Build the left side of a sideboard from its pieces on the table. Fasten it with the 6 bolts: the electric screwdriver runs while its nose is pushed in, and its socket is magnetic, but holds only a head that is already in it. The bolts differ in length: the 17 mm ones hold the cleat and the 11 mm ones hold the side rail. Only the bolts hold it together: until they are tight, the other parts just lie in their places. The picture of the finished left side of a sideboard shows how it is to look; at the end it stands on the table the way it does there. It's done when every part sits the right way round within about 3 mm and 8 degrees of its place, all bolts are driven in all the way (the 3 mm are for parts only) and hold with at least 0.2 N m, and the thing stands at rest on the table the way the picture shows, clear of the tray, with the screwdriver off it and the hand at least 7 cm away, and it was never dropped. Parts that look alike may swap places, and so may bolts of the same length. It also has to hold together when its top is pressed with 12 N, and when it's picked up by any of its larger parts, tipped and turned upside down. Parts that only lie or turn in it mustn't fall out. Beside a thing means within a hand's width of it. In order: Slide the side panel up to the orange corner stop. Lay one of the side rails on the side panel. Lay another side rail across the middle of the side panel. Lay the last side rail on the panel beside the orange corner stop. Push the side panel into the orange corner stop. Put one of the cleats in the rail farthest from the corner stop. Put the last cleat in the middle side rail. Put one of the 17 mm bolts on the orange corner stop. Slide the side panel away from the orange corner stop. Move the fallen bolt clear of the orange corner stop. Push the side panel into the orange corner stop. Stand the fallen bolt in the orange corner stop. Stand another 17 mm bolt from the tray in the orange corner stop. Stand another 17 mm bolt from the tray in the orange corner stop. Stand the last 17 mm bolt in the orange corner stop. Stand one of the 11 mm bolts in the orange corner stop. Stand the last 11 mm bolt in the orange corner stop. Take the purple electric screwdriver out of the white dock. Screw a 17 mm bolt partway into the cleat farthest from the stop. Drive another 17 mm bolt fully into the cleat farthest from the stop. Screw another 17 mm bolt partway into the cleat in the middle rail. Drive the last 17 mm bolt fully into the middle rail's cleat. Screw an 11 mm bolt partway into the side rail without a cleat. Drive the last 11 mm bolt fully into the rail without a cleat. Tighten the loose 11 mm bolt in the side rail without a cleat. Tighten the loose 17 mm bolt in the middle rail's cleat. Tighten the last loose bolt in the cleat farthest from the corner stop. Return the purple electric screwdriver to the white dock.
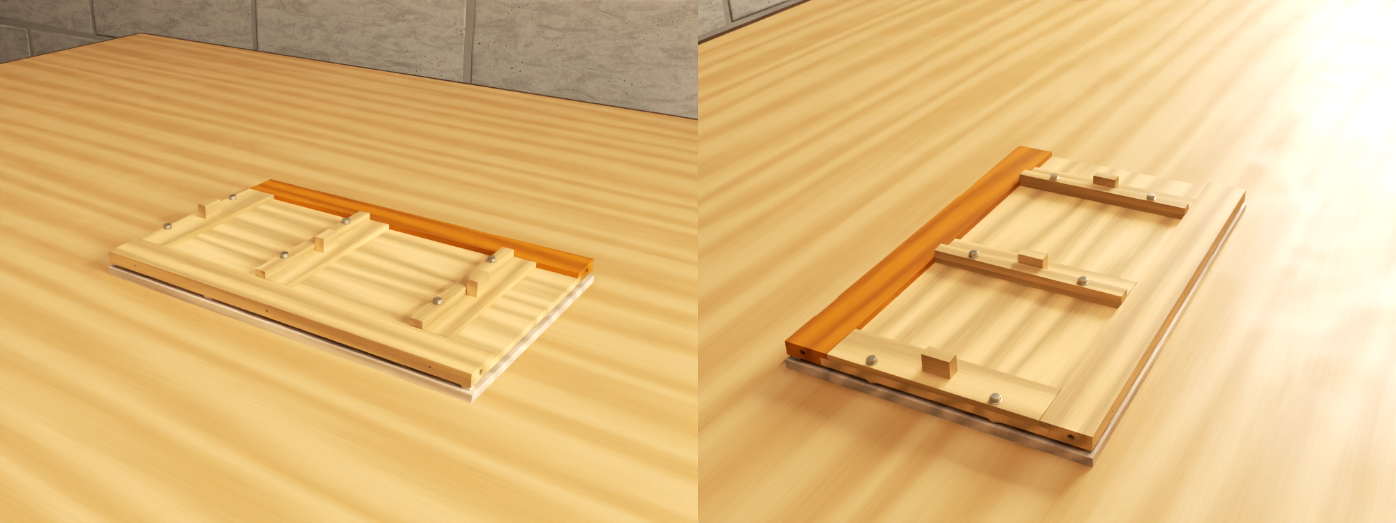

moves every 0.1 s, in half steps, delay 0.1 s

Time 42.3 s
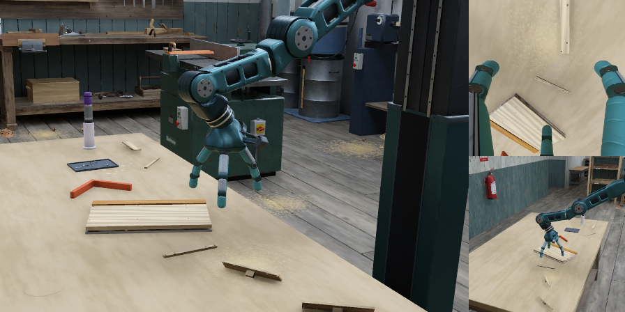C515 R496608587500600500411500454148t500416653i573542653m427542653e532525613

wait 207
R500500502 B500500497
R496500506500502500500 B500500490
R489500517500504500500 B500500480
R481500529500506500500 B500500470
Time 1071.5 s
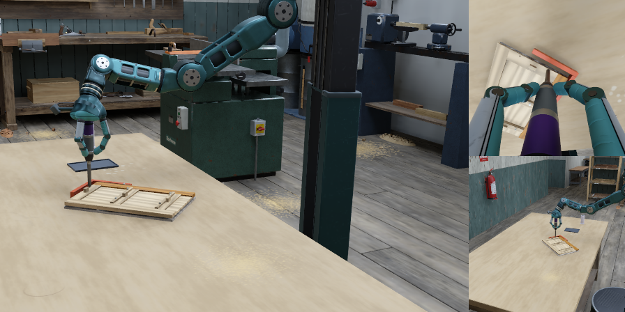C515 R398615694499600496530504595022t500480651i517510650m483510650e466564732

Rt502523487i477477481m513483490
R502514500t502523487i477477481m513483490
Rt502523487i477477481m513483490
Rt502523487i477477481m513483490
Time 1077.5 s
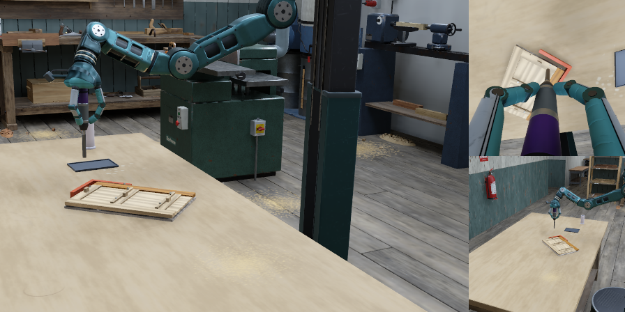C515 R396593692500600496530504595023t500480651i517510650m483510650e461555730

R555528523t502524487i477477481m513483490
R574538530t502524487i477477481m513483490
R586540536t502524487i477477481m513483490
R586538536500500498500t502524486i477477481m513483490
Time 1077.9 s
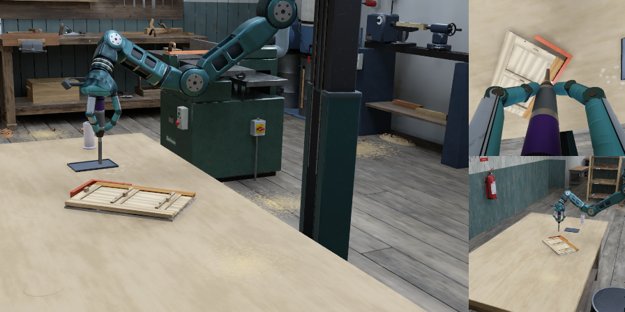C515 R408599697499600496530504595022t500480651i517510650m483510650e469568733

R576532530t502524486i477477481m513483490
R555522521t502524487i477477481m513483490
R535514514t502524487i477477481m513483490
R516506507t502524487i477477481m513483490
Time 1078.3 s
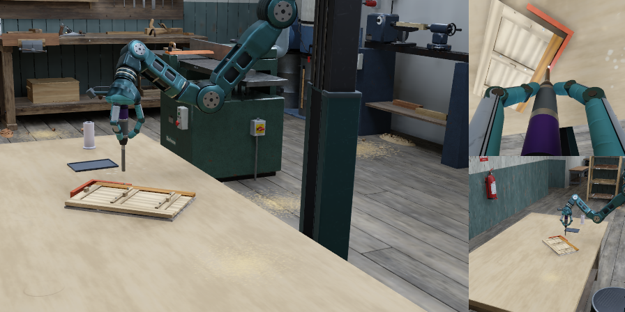C515 R423605703500600496530504595022t500480651i517510650m483510650e481582738

Rt502524486i477477481m513483490
R502498500t502524486i477477481m513483490
Rt502524486i477477481m513483490
R500498500t502524487i477477481m513483490
Rt502524487i477477481m513483490
Rt502524487i477477481m513483490
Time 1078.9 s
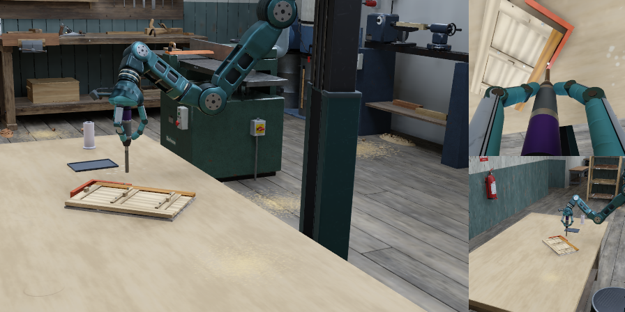C515 R424606704500600496530504595022t500480651i517510650m483510650e483583739

Rt502524486i477477481m513483490
Rt502524486i477477481m513483490
Rt502524486i477477481m513483490
Rt502524487i477477481m513483490
Rt502524487i477477481m513483490
Rt502524487i477477481m513483490
Rt502524486i477477481m513483490
Rt502524486i477477481m513483490
Rt502524486i477477481m512483490
Rt502524487i477477481m512483490
Rt502524487i477477481m513483490
Rt502524486i477477481m513483490
Rt502524486i477477481m513483490
Rt502524486i477477481m512483490
Rt502524487i477477481m512483490
Rt502524487i477477481m512483490
Rt502524486i477477481m513483490
Rt502524486i477477481m513483490
Rt502524486i477477481m512483490
Rt502524487i477477481m512483490
Rt502524487i477477481m512483490
Rt502524486i477477481m512483490
Rt502524486i477477481m512483490
Rt502524486i477477481m512483490
Rt502524487i477477481m512483490
Rt502524487i477477481m512483490
Rt502524486i477477481m512483490
Rt502524486i477477481m512483490
Rt502524486i477477481m512483490
Rt502524486i477477481m512483490
Rt502524487i477477481m512483490
Rt502524487i477477481m512483490
Rt502524486i477477481m512483490
Rt502524486i477477481m512483490
Rt502524486i477477481m512483490
Rt502524486i477477481m512483490
Rt502524487i477477481m512483490
Rt502524487i477477481m512483490
R500504500t502524486i477477481m512483490
R496514498t502524486i477477481m512483490
R492526498t502524486i477477481m512483490
R490534496t502524486i477477481m512483490
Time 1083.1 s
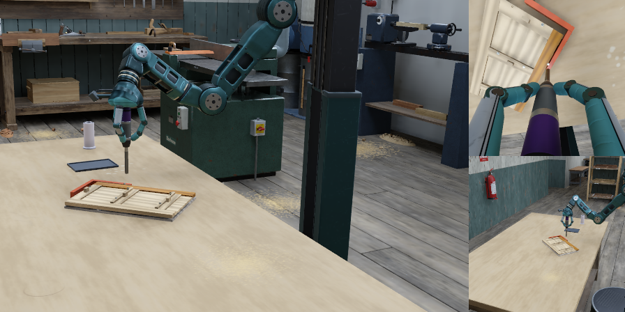C515 R424607703500600496530504595022t500480651i517510650m483510650e483583739

R494532498t502524487i477477481m512483490
R498526500t502524487i477477481m512483490
R500520500t502524486i477477481m512483490
R502518500t502524486i477477481m512483490
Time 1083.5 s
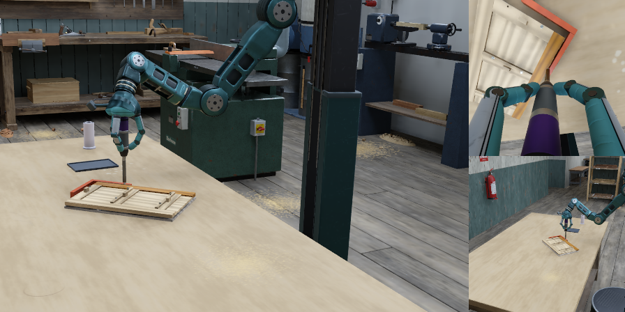C515 R422614703500600496530504595022t500480651i517510650m483510650e485584739

R502520502t502524486i477477481m513483490
R502522500t502523487i477477481m512483490
Rt502522488i477477481m512483490
Rt502522488i478477482m512483491
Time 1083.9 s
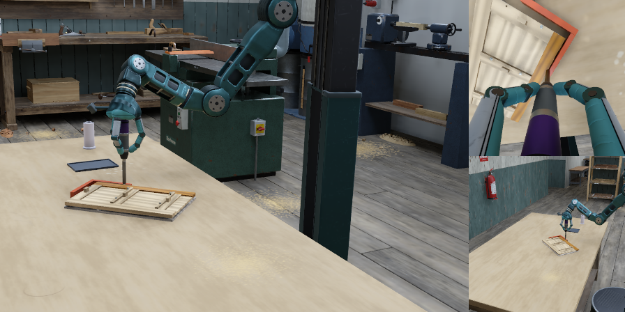C515 R422616703499600496530504595022t500480651i517510650m483510650e485585739

R502512500t502523488i477477482m512483491
R502508500t502523487i477477481m512483490
R502498500t502523488i477477482m512483491
R500486500t502523488i477477482m512483491
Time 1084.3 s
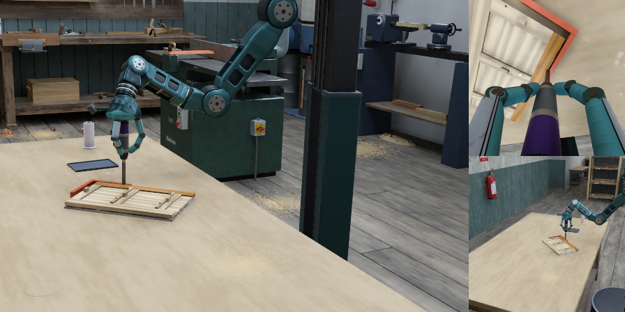C515 R422616703499600496530504595022t500480651i517510650m483510650e485585739

R502472500t502523488i477477482m512483491
R504458500t502525486i477477481m513483490
R508454502t502525485i477477481m513483490
R510460502t502525486i477477481m513483490
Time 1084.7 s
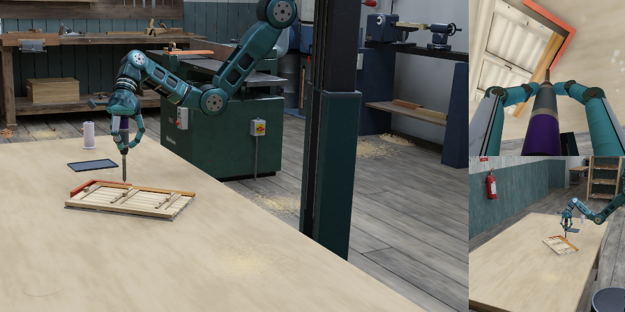C515 R422611703500600496530504595023t500480651i517510651m483510650e484584739

R506474502t502524486i477477481m513483490
R502488500t502524487i477477481m513483491
Rt502524486i477477481m513483490
Rt502524486i477477481m513483490
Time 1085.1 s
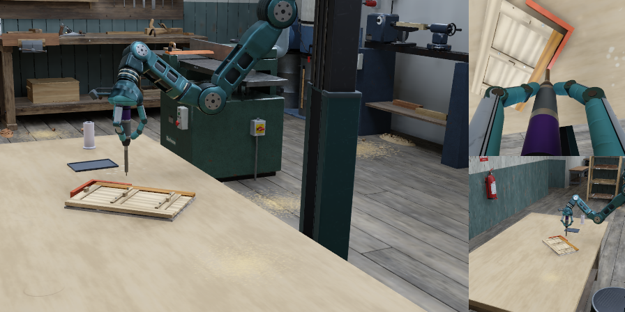C515 R424606703500600496530504595023t500480651i517510651m483510650e483583738

Rt502524486i477477481m513482490
Rt502524486i477477481m513482490
Rt502524486i477477481m513482490
Rt502524486i477477481m513482490
Rt502524486i477477481m513482490
Rt502524486i477477481m513482490
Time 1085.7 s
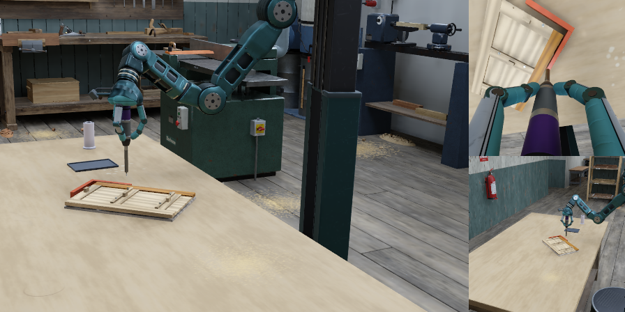C515 R424606703500600496530504595023t500480651i517510651m483510650e483583738

Rt502524486i477477481m512482490
Rt502524486i477477481m513482490
Rt502524486i477477481m513482490
Rt502524486i477477481m513482490
Rt502524486i477477481m513482490
Rt502524486i477477481m513482490
R500492500t502524486i477477481m513482490
R500486500t502524486i477477481m513482490
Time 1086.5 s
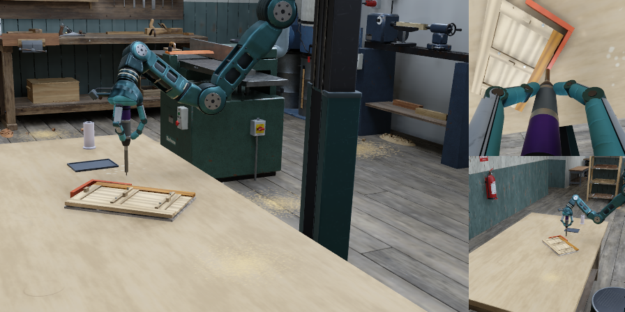C515 R424606703500600496530504595023t500480651i517510651m483510650e483583738

R500478500t502524486i477477481m513482490
R502474502t502524486i477477481m513482490
R500474502t502524486i477477481m513482490
R500480500t502524486i477477481m513482490
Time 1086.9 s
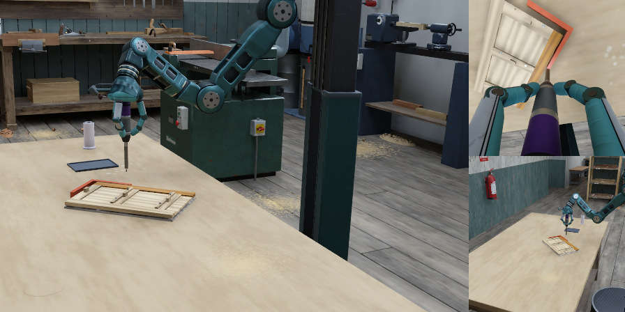C515 R424602703500600496530504595023t500480651i517510651m483510650e481582738

R500488498t502524486i477477481m513482490
Rt502524486i477477481m513482490
Rt502524486i477477481m513482490
Rt502524486i477477481m513482490
